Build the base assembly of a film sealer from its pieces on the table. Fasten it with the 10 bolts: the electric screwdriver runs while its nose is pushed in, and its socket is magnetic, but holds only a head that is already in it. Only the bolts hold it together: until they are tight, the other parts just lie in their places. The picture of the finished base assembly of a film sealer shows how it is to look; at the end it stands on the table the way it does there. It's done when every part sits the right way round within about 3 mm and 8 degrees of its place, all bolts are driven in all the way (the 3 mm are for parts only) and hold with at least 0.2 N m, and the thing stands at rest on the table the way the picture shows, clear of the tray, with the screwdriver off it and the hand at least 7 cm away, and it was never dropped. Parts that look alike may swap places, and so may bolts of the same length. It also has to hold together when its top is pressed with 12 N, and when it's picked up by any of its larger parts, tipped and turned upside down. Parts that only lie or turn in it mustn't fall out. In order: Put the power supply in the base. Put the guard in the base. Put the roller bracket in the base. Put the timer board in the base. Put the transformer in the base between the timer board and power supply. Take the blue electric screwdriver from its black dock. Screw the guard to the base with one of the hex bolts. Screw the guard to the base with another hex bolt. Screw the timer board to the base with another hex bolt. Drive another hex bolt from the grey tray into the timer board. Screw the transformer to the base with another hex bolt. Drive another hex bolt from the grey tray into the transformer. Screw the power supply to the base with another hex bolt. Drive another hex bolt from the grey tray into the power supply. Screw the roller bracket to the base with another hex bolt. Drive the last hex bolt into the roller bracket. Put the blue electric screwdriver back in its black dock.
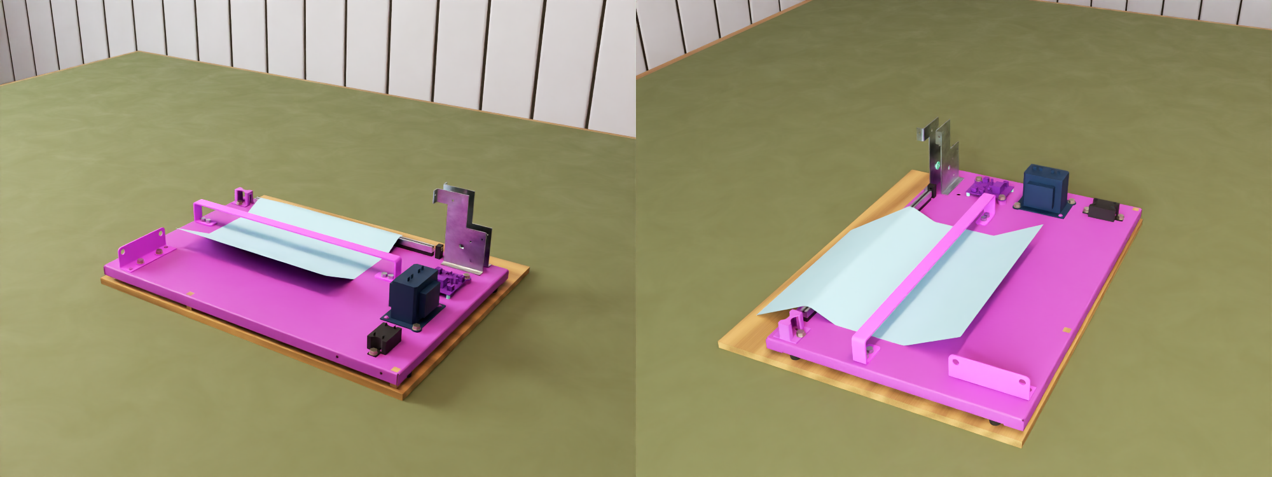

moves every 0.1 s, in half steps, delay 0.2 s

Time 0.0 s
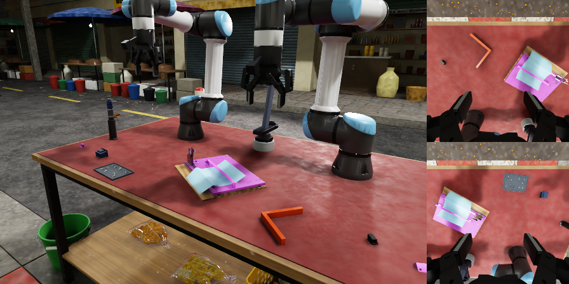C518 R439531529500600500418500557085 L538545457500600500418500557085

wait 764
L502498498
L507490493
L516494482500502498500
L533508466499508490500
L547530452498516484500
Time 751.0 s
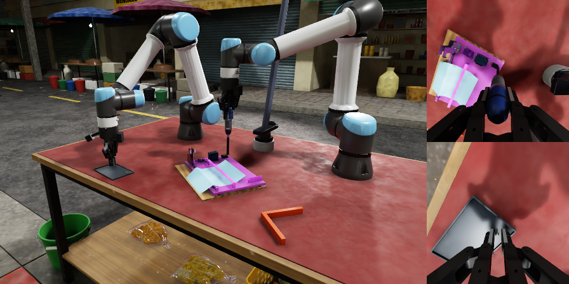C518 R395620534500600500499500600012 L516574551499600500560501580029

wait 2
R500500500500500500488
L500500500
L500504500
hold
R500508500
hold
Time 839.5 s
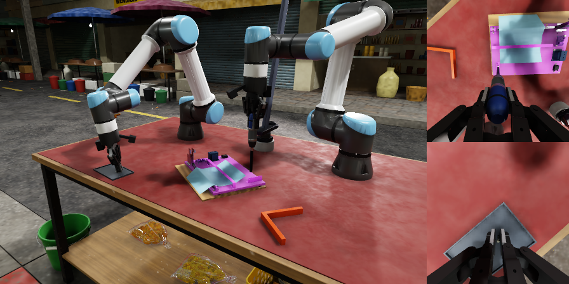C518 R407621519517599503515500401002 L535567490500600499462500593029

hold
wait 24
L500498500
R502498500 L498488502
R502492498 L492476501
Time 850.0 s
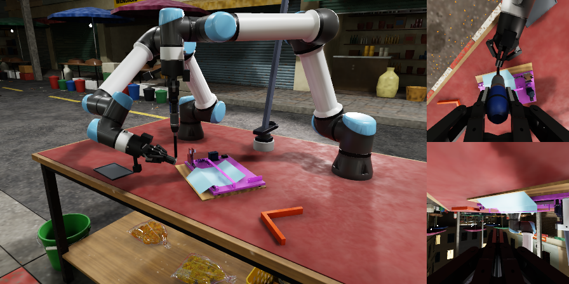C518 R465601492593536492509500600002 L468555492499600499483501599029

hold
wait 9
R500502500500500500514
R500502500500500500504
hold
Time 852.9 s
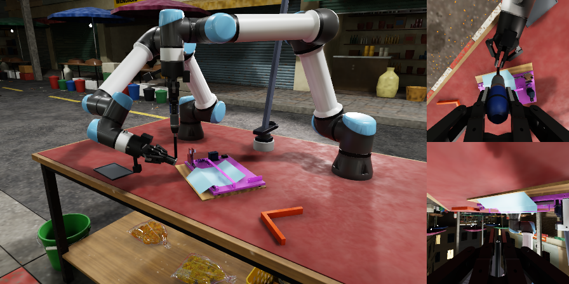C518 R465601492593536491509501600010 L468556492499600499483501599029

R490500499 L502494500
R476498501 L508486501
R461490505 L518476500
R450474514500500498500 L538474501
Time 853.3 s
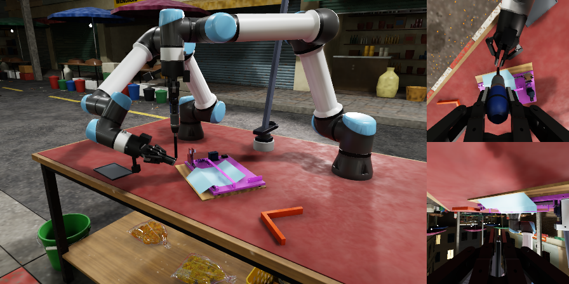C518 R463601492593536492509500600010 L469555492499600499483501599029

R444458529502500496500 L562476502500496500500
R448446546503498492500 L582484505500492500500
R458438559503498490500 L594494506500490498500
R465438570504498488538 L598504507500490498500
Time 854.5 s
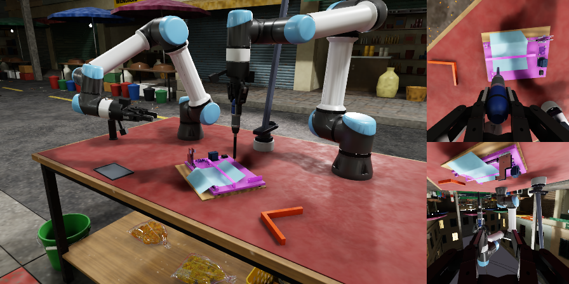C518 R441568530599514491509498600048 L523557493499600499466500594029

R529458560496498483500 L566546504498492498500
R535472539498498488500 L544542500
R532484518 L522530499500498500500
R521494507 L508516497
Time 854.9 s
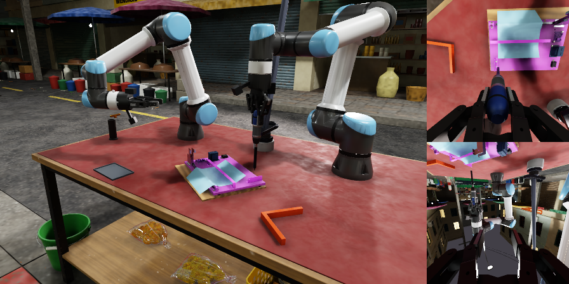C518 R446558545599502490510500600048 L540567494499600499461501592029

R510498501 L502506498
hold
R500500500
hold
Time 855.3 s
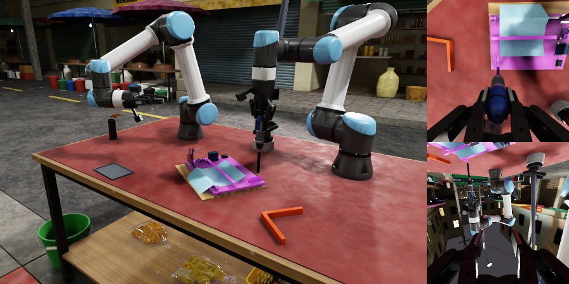C518 R449557547600500490510500600048 L542570494499600499460501592029

hold
hold
hold
hold
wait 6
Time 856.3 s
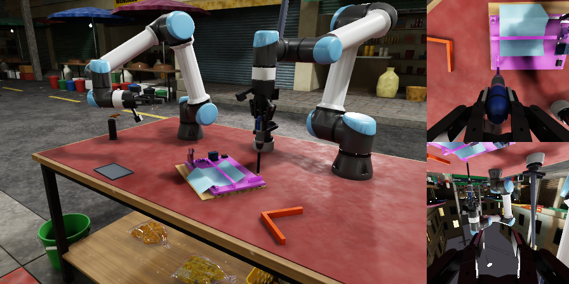C518 R449557547600500491509500600048 L542570494499600499460501592029

hold
hold
hold
hold
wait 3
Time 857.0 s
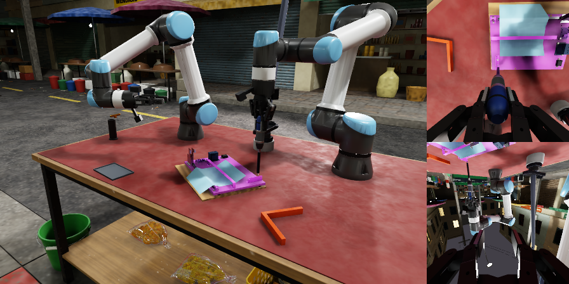C518 R449557547600500491509500600048 L542570494499600499460501592029

hold
hold
hold
hold
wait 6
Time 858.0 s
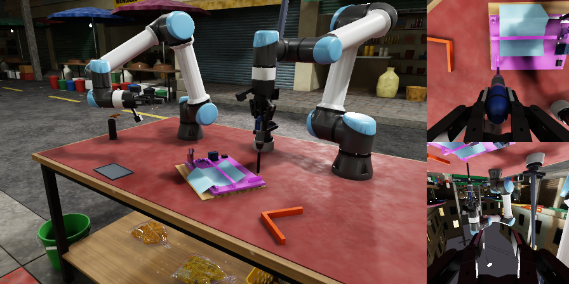C518 R449557547600500491509500600048 L542570494499600499460501592029

hold
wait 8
L498500500
L496502498
L495506495
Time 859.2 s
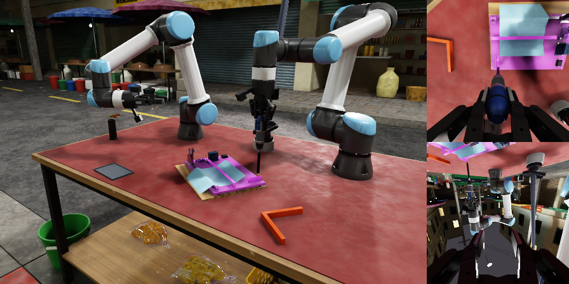C518 R449557547600500491509500600048 L542570494499600499460501592029

L497510496
L498514498
L498512500
L500508500
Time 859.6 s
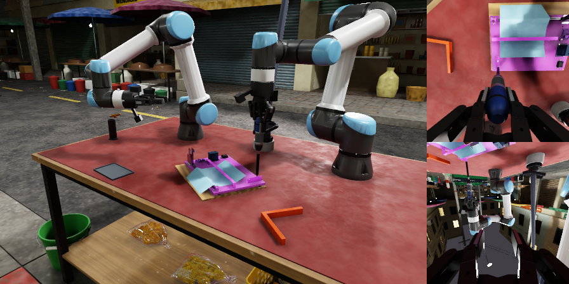C518 R449557547600500491509500600048 L541572493499600499460501592029

L500504498
hold
hold
hold
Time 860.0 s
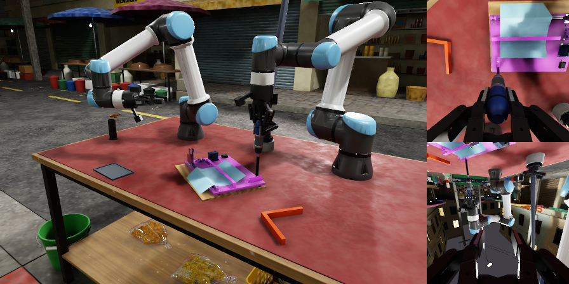C518 R449556547600500491509500600048 L541574493499600499460501592029

hold
hold
hold
hold
hold
hold
hold
hold
hold
L500498502
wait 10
L502500500
L502502500
L500502500
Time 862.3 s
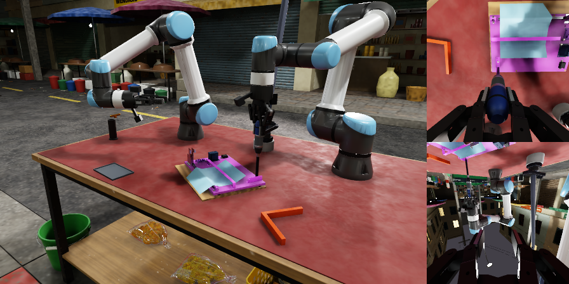C518 R449557547600500491509500600048 L541574493499600499460501592029

hold
hold
hold
hold
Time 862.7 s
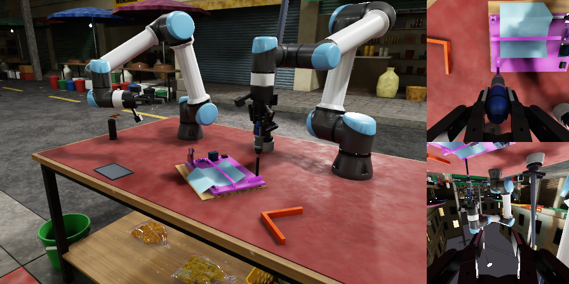C518 R449557547600500491509500600048 L541575493499600499460501592029

hold
hold
hold
hold
hold
hold
L500500502
L500502502
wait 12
L498498500
hold
hold
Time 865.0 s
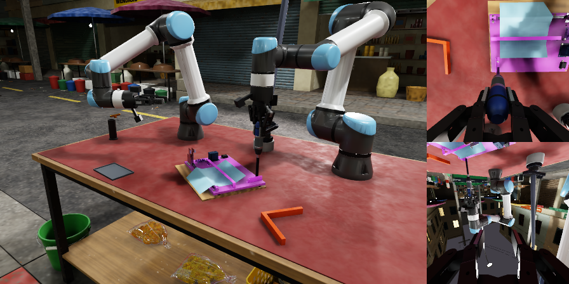C518 R449557547600500491509500600048 L541575493499600499460501592029

hold
hold
hold
hold
hold
hold
hold
hold
hold
L500500498
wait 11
L500502500
L500506500
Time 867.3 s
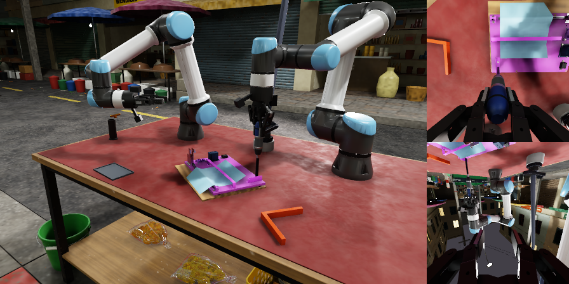C518 R449557547600500491509500600048 L541575493499600499460501592029

L500508502
L500510502
L500510502
hold
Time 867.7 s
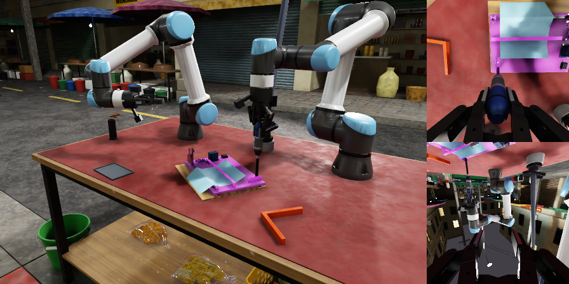C518 R449556547600500491509500600048 L540576493499600499460501592029

hold
hold
L502508502
hold
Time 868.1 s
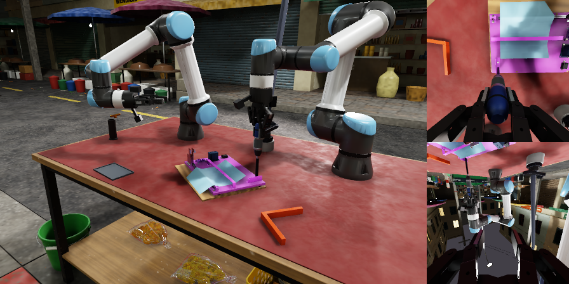C518 R449556547600500491509500600048 L540576493500600499460501592029

hold
hold
L502508500
hold
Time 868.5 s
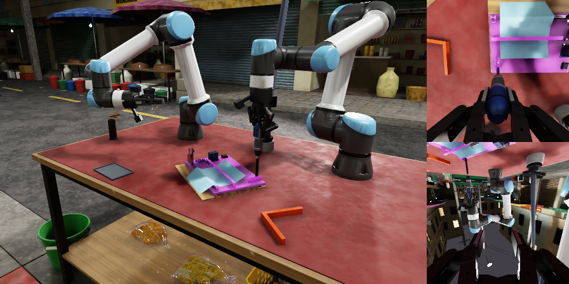C518 R449556547600500491509500600048 L540576493499600498460501592029

hold
L500508500
hold
hold
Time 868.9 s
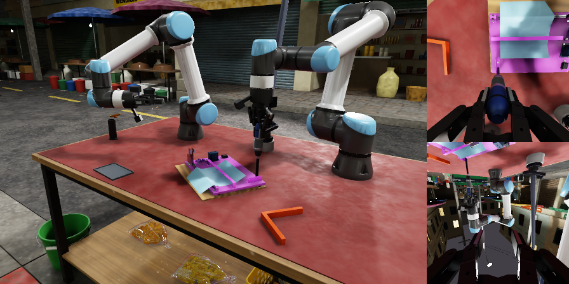C518 R449556547600500491509500600048 L541577493499600499460501592029

hold
L500508500
hold
L502508500
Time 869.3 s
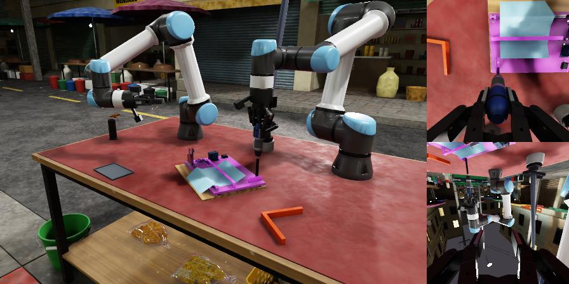C518 R449556547600500491509500600048 L540577493500600499460501592029

hold
hold
L502508502
hold
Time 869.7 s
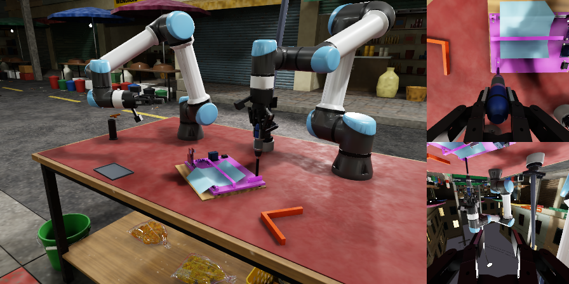C518 R449556547600500491509500600048 L541577493499600499460501592029

hold
L500508502
hold
L500508500
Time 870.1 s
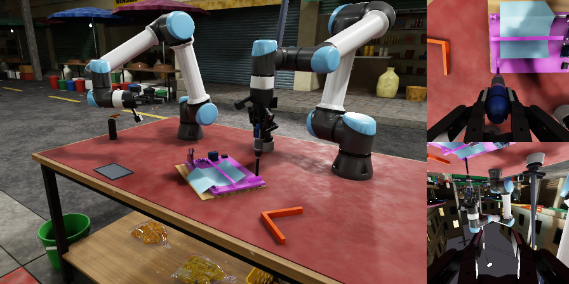C518 R449556547600500491509500600048 L541577493499600499460501592029

hold
L500508500
hold
hold
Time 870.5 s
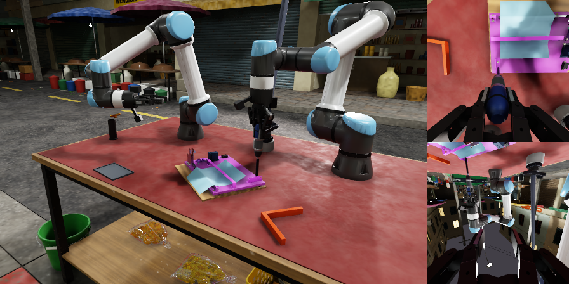C518 R449556547600500491509500600048 L541577493500600499460501592029

hold
L502508500
hold
L500508500
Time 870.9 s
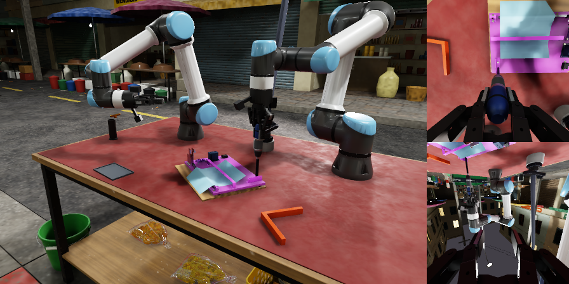C518 R449556547600500491509500600048 L540577493500600499460501592029

hold
hold
hold
hold
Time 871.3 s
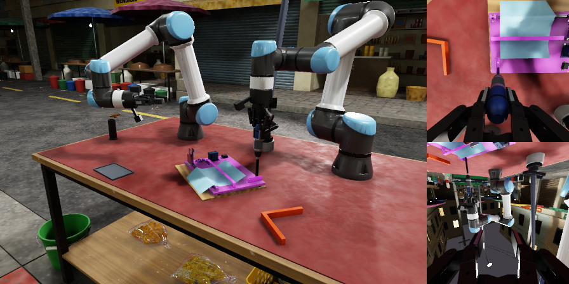C518 R449556547600500491509500600048 L540577493500600499460501592029

hold
hold
hold
hold
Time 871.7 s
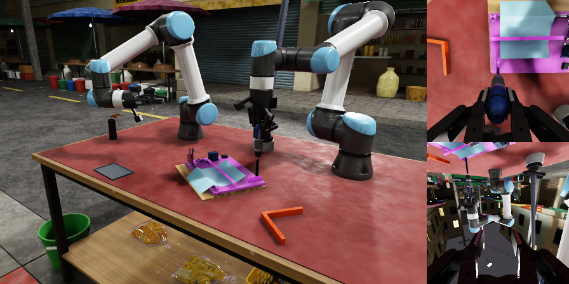C518 R449556547600500491509500600048 L540577493500600499460501592029

L500508500
hold
hold
hold
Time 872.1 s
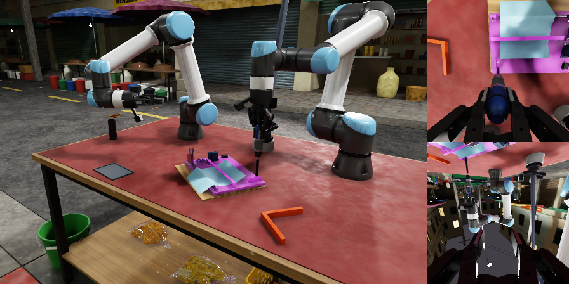C518 R449556547600500491509500600048 L540578493500600499460501592029

hold
hold
hold
hold
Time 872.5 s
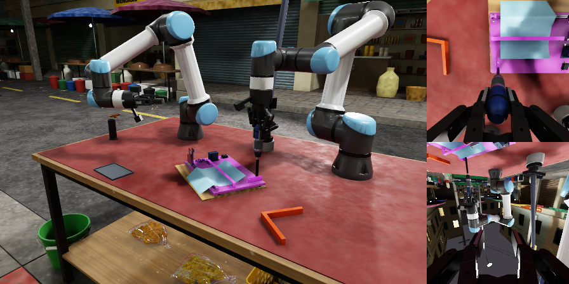C518 R449556547600500491509500600048 L540578493500600499460501591029

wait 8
L500502500
L500496502
L500496502500498500500
L500498502500494500500
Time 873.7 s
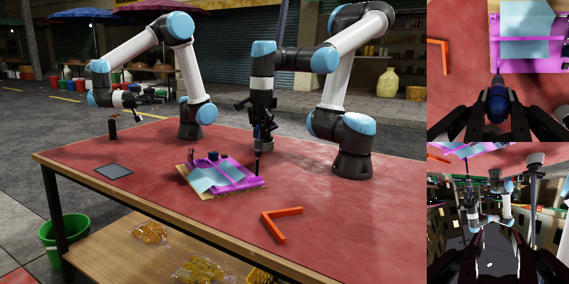C518 R449556547600500491509500600048 L540577493500600499460501592029

L500494500500490500500
L502494500500488500500
L502494500
L500496500500498500500
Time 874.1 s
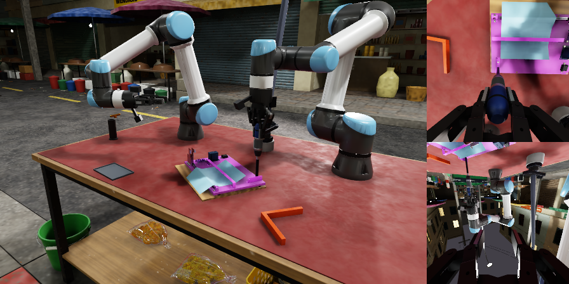C518 R449557547600500491509500600048 L540577493500600499456501590029

hold
L500498500
hold
L500496500
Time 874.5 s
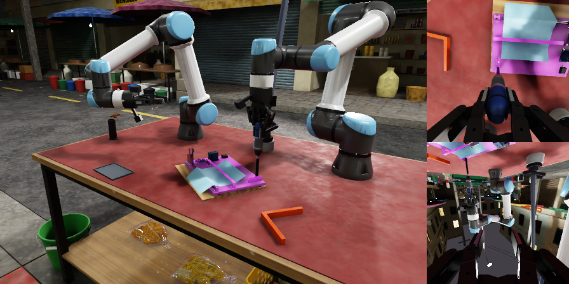C518 R449557547600500491509500600048 L541576493500600499453501588029

L500490500
L502482500
L502476502
L502474502
L502474502
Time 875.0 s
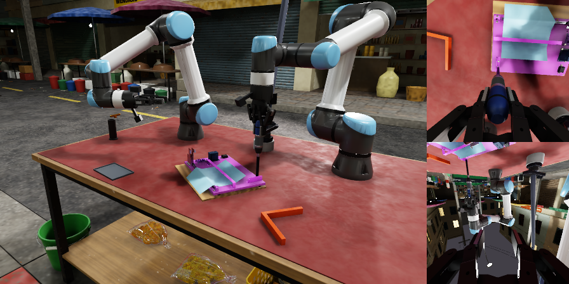C518 R449557547600500491509500600048 L541573493500600499453501588029

L502476500
L500480498
L500488498
hold
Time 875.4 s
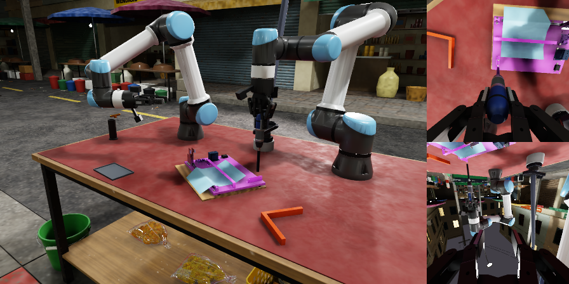C518 R449557547600500491509500600048 L541568493500600499453501588029

hold
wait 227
L498494502
L494484503
L485476508
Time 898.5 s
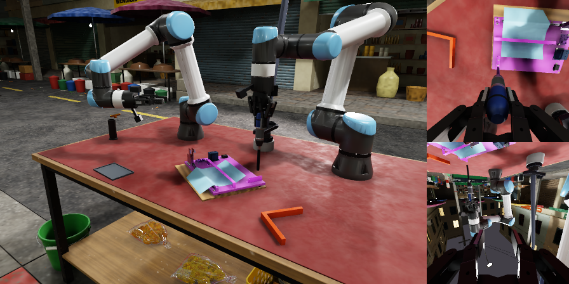C518 R449557547600500491509500600048 L541567493500600499453501588029

L471468520500504500500
L455462535500510500500
L437460548500516500500
L428464555502518500500
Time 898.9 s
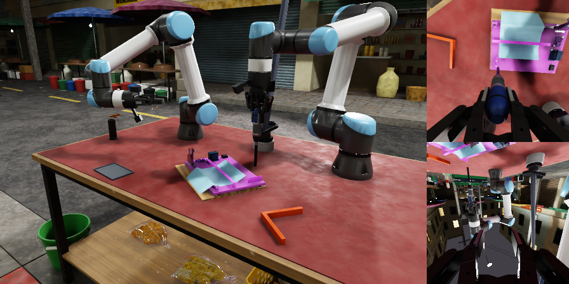C518 R449557547600500491509500600048 L538563496500600499454501589029

L424470559502518500500
L424476559502518502500
L422480559502520502500
L422478557502520502500
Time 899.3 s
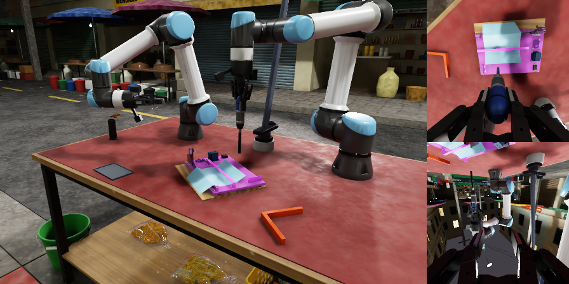C518 R449556547600500491509500600048 L523555507500600498466502594029

L419476552502518500500
L414476554502518500500
L416484556502520500500
L418488560500520502500
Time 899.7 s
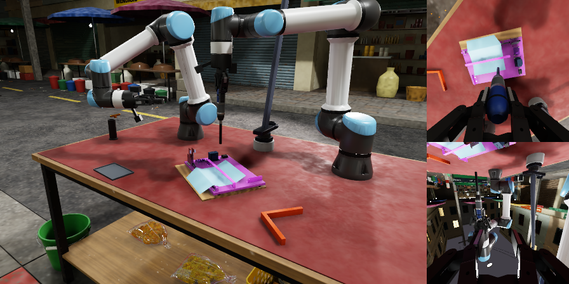C518 R449556547600500491509500600048 L505550520500600499480501598029

L418490558500518502500
L416488554502518502500
L413490549502518502500
L418492544502516502500
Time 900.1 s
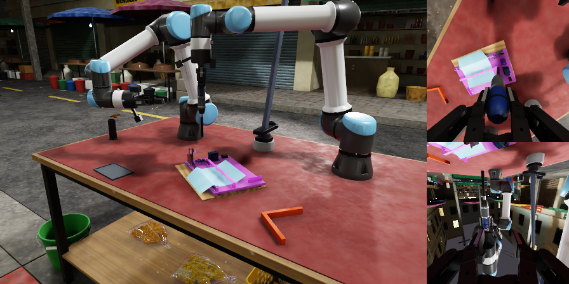C518 R449556547600500491509500600048 L487547533500600498494502600029

L427494537502514500500
L442496529500510500500
L461498517
L477498509
